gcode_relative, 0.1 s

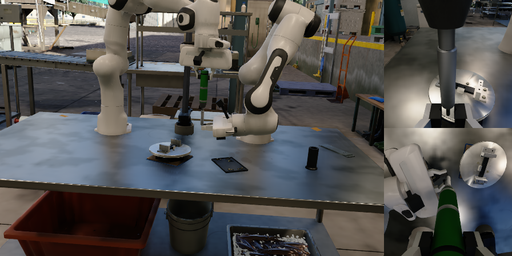R 433 104 1115, 0 -1 -100, -26 -96 1, 30. L 430 115 915, 0 -99 -10, -100 0 0, 12. Camera 1883 150 1309, -96 -6 -27, -7 100 4

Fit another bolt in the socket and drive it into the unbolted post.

T1 G91 G1 X-0.5 Y-6.1 Z0.3 A0.0 B0.0 C0.0 S0.2
T2 G91 G1 X-0.5 Y2.9 Z0.1 A0.0 B0.0 C0.0 S10.7
